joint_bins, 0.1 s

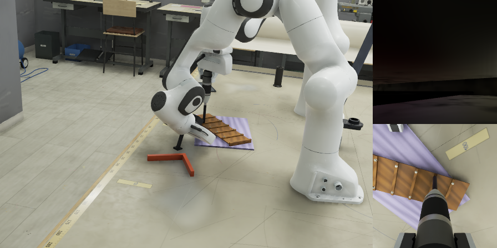R joints 43 12 -2 122 0 46 -19, 486 12 210, 0 -1 -100, 87 -50 0, 37. L joints 20 34 -7 126 61 62 20, 473 154 21, -41 -64 -65, 84 -54 0, 0. Camera 202 1715 701, 19 -91 -37, -97 -23 7

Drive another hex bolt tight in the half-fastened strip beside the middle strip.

128 126 128 128 128 130 128 0 128 128 128 128 128 128 128 1
